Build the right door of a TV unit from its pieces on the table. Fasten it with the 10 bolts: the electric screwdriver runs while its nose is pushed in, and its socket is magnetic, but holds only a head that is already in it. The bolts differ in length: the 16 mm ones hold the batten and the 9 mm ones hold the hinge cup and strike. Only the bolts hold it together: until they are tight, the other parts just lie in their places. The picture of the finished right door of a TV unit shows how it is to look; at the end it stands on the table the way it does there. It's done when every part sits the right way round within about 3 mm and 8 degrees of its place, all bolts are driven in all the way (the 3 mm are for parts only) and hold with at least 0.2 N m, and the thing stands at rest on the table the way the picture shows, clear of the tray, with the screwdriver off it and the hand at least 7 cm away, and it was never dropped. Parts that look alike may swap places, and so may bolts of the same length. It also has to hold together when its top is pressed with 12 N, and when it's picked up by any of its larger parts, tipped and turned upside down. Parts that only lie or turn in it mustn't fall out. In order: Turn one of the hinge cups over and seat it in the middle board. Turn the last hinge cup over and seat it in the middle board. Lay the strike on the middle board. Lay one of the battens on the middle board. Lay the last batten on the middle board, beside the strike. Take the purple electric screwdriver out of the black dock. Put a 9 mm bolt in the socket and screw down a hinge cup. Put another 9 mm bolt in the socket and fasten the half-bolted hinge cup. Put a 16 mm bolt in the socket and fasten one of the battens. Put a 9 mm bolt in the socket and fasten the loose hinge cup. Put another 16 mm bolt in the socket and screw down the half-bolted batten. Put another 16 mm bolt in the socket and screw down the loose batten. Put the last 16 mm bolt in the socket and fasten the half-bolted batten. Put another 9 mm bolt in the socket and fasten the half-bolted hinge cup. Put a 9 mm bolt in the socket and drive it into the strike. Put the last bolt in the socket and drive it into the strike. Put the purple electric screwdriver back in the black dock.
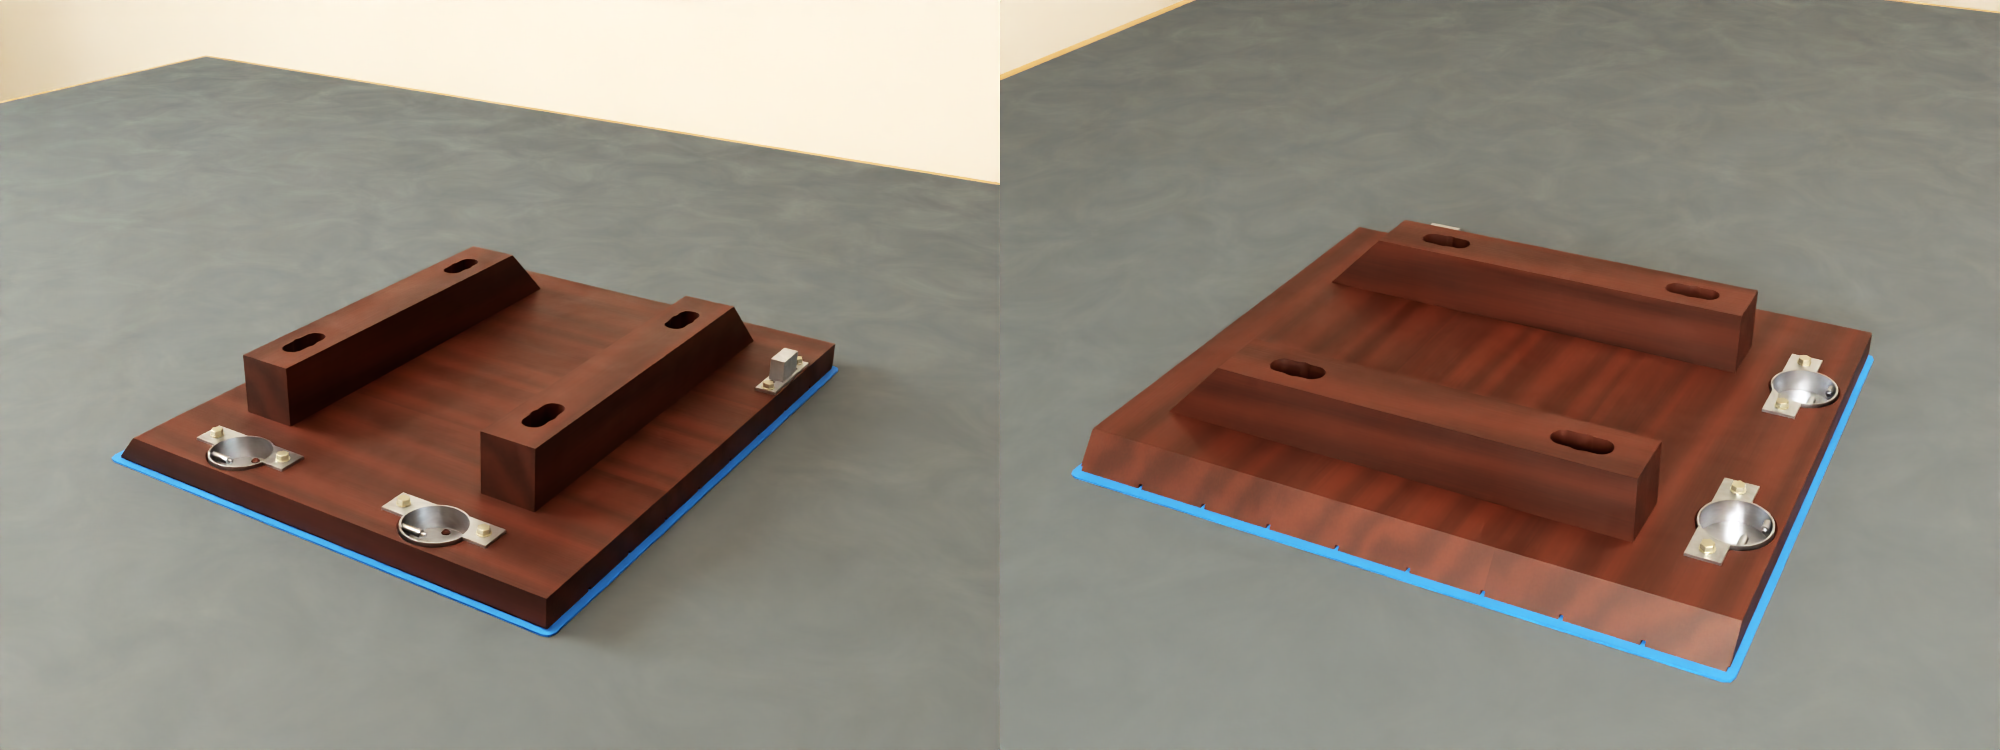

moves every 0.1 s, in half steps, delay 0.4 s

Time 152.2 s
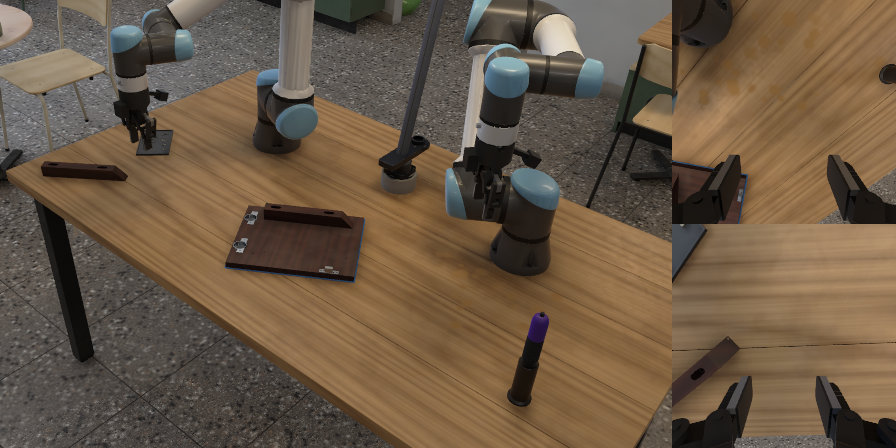C536 R379742662500600500574500433052 L582707547500600500509500400068

R409490526501554502500
R411490527501550502500
R419492526500546500500
R440494519500534500500
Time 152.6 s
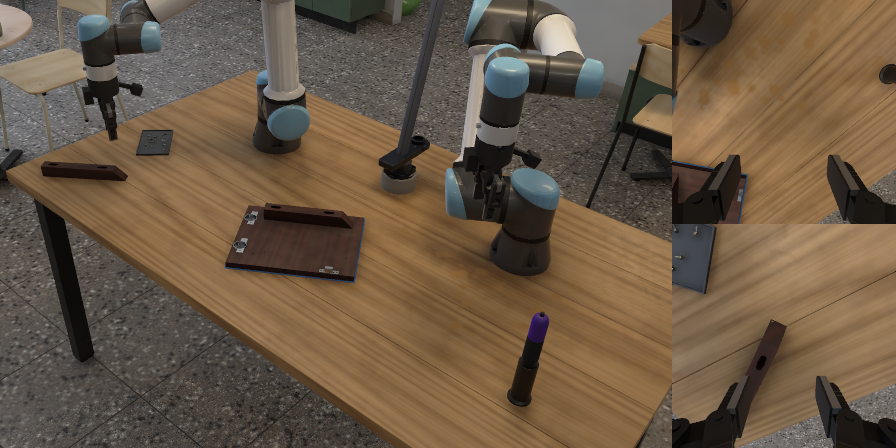C536 R356739671500600500534500406052 L582707547500600500509500400068

R463498510501520502500
R485498505
R496500502501502502500
hold
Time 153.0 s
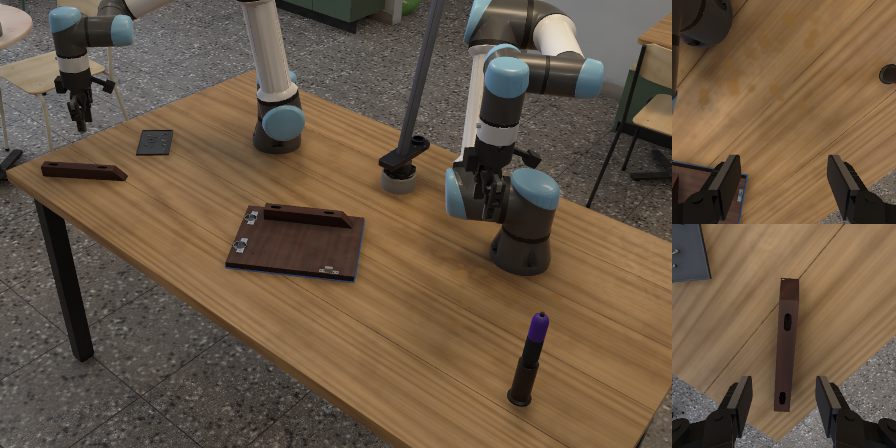C536 R338737677501600500498500400052 L582707547500600500509500400068

hold
hold
hold
hold
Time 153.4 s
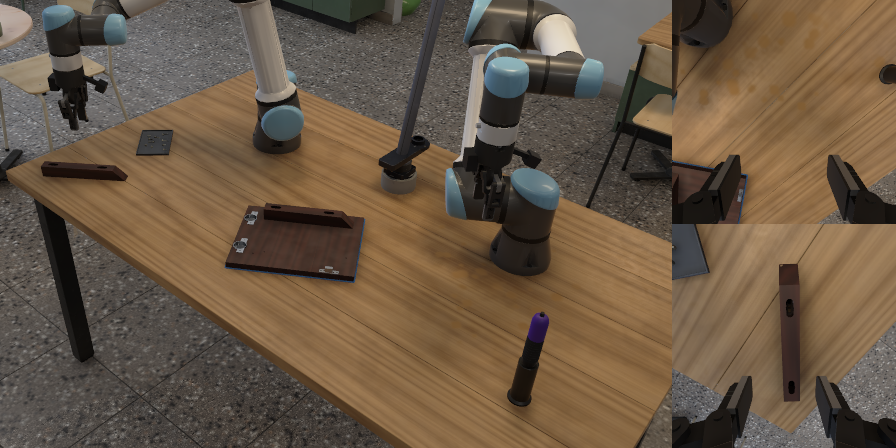C536 R335737678500600501492501400052 L582707547500600500509500400068

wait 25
R497508499
R493522499
R488542499
R488560497498498501500
R487576495498496501500
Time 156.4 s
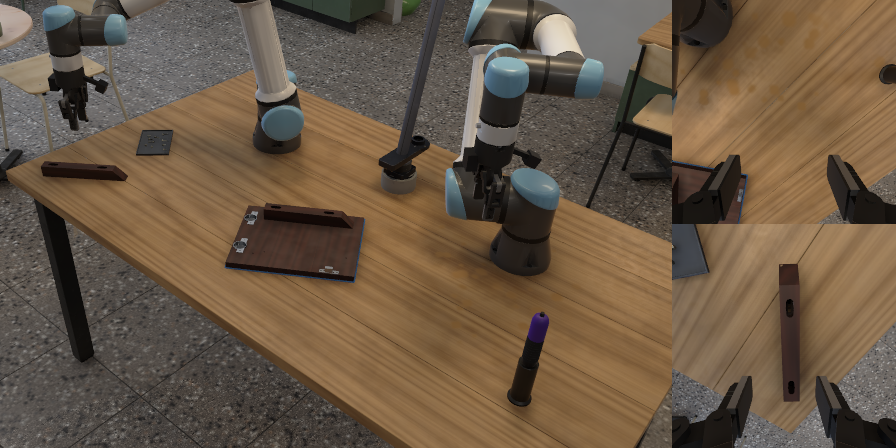C536 R335737678500600501492501400052 L582707547500600500509500400068

R486584493500496500500
R486582493
R487576495
R489566496499498503500
